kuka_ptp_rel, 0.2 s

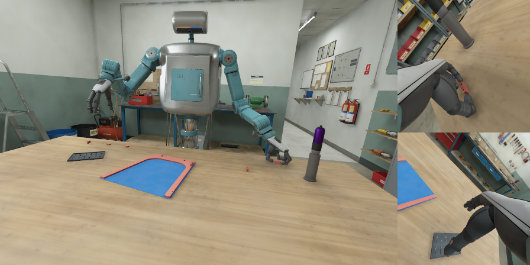R joints 21 34 -8 115 28 -88 20, 483 -308 241, 0 0 -100, 100 0 0, 96, tips 15 -12 123, 21 106 124, 4 106 125. L joints -8 17 21 88 -11 -58 56, 322 532 0, 1 2 -100, -42 -91 -2, 24, tips 17 -20 107, 17 -73 108, 6 -44 74. Torso joints 399. Base. Camera 1230 280 353, -96 -17 -24, -18 98 4

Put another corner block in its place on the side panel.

L: PTP_REL {A1 -0.07, A2 0.05, A3 0.03, A4 0.08, A5 0.08, A6 -0.03, A7 -0.02}
L: GRIP(21.2)
L: SET_thumb({thumb_x 0.1, thumb_y -3.1, thumb_z 0.0})
L: SET_index({index_x 0.0, index_y 2.1, index_z 0.1})
